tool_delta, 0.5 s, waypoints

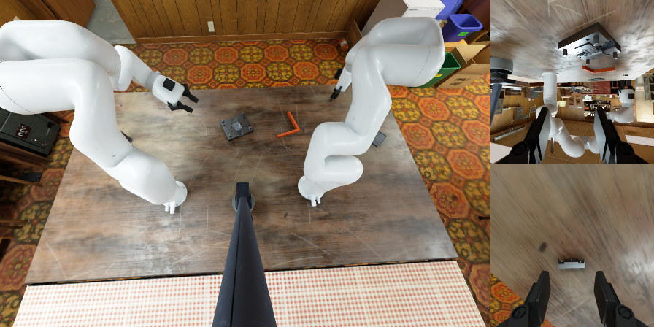R 518 719 717, 0 100 0, -49 0 -87, 52. L -248 592 521, 82 51 -25, 29 0 96, 52. Camera 782, 0 93 36, 100 0 0

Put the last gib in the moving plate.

R490499530500500498500
